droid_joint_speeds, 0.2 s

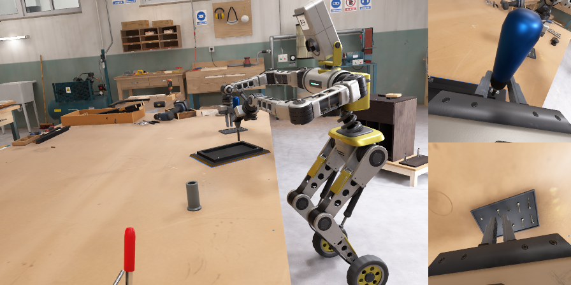R joints 88 79 -96 87 -90 82 94, 413 -488 37, 0 0 -100, -100 -7 0, 13. L joints 78 21 -83 99 -105 36 5, 458 -139 142, 22 -82 -52, -96 -26 0, 34. Torso joints 296. Base. Camera 937 1622 521, -19 -95 -26, -97 22 -8

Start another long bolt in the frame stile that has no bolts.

[0.00, 0.00, 0.00, 0.00, 0.00, 0.00, 0.00, 0.89, 0.00, 0.00, 0.00, 0.00, 0.00, 0.00, 0.00, 0.78, 0.000, 0.000, 0.000, 0.00]
